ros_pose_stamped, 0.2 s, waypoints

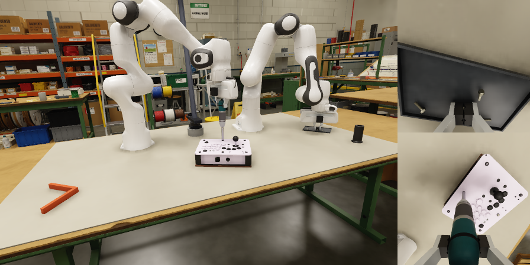R 338 34 996, 0 0 -100, 98 18 0, 34. L 275 689 776, 0 0 -100, 62 79 0, 2. Camera 1278 -384 1172, -91 29 -29, 32 95 -5
right_pose: {position: {x: 0.3379, y: 0.0338, z: 0.9958}, orientation: {x: 0.642, y: 0.767, z: -0.001, w: 0.000}}
right_gripper: {position: 0.0336}
left_pose: {position: {x: 0.2752, y: 0.6892, z: 0.7765}, orientation: {x: -0.325, y: -0.946, z: -0.001, w: 0.000}}
left_gripper: {position: 0.0018}

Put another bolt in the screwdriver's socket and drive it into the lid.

right_pose: {position: {x: 0.3372, y: 0.0331, z: 0.9891}, orientation: {x: 0.642, y: 0.766, z: 0.003, w: -0.001}}
right_gripper: {position: 0.0000}
left_pose: {position: {x: 0.2753, y: 0.6891, z: 0.7765}, orientation: {x: -0.325, y: -0.946, z: 0.000, w: 0.001}}
left_gripper: {position: 0.0000}
